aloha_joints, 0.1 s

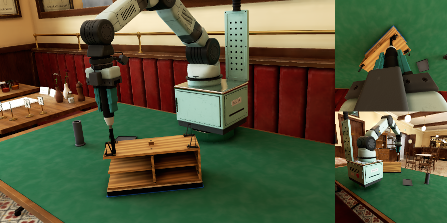R joints -5 44 3 69 -2 66 -6, 590 41 297, 0 0 -100, 24 -97 0, 33. Camera 1178 846 573, -69 -66 -30, -67 74 -8
[-0.088, 0.773, 0.054, 1.210, -0.037, 1.157, -0.098, 0.35]

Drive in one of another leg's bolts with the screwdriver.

[-0.090, 0.781, 0.053, 1.194, -0.040, 1.171, -0.097, 0.00]
